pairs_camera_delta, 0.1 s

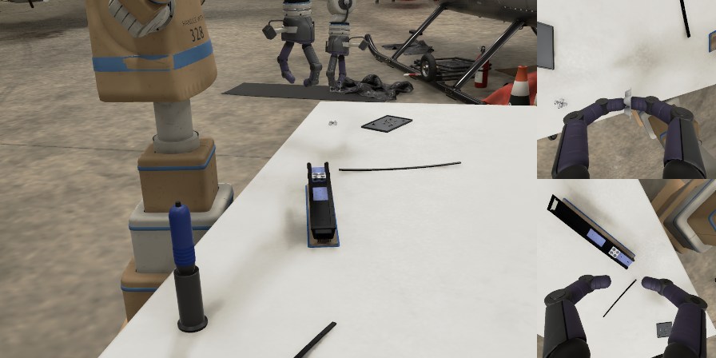R 68 -205 1311, 5 93 37, -56 -28 78, 40, tips 0 -29 130, 0 28 131. L 191 -255 1700, -4 98 17, -44 13 -89, 2, tips 0 10 130, 0 -8 128. Base. Camera 558, -6 -93 -37

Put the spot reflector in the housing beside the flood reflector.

R: position x=+0 y=+1 z=-1 grip=+1 thumb thumb_x=+0 thumb_y=+0 thumb_z=+0 index index_x=+0 index_y=+0 index_z=+0 | L: position x=+0 y=+0 z=-1 rotation rx=+0.1 ry=+0.0 rz=+0.0 grip=-2 thumb thumb_x=+0 thumb_y=-3 thumb_z=-1 index index_x=+0 index_y=+3 index_z=-2 | base forward=-12 left=-43 turn_left=-1.9
